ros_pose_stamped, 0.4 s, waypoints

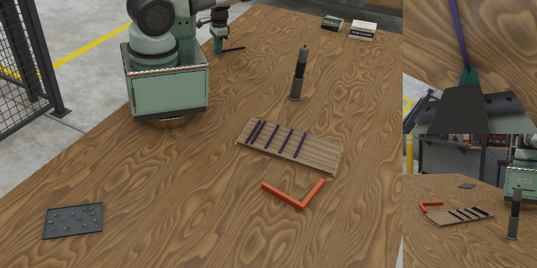R -388 301 14, 1 0 -100, 99 11 1, 4. Camera 1068 -148 809, -74 19 -65, 24 97 1
pose: {position: {x: -0.3883, y: 0.3009, z: 0.0139}, orientation: {x: 0.666, y: 0.746, z: 0.004, w: 0.003}}
gripper: {position: 0.0036}

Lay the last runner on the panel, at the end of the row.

pose: {position: {x: -0.3486, y: 0.2990, z: 0.0597}, orientation: {x: 0.666, y: 0.745, z: 0.004, w: 0.029}}
gripper: {position: 0.0000}
